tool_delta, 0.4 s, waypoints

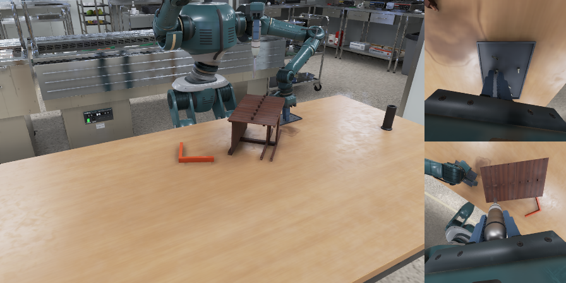R 173 205 1328, 1 100 -1, -20 0 -98, 34. L 355 605 1453, 13 99 5, -33 0 94, 9. Base. Camera 621, 0 45 89, 100 0 0

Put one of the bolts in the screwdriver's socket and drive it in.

R500500499500500500466 L500500500500500500491 B500500500
